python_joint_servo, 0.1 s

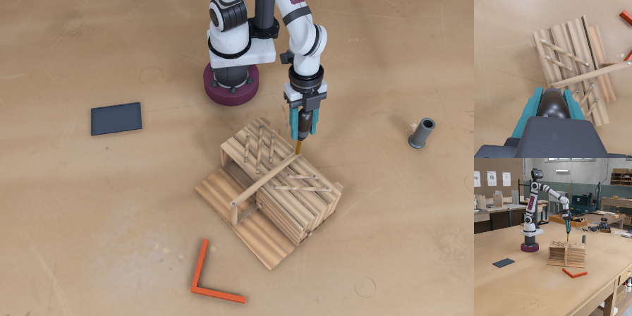R joints -22 6 113 -19 57 -3, 349 127 239, 21 4 -98, 20 -98 0, 33. Camera 879 -82 1090, -49 5 -87, 13 99 -1
arm.servo_j([-0.380, 0.101, 1.972, -0.327, 0.996, -0.055])
arm.gripper.move(0.033)

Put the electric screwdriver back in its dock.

arm.servo_j([-0.377, 0.106, 1.987, -0.313, 0.970, -0.053])
arm.gripper.move(0.000)
